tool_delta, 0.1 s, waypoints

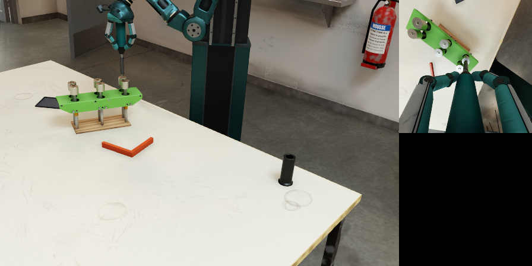R -263 507 1648, 0 100 0, 83 0 56, 26, tips 0 -22 152, 19 11 152, -17 10 152. Base. Camera 1572, 2 46 89, 100 -5 0

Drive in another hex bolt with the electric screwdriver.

R500500500500500500485t502534479i464467463m532487477 B500500500
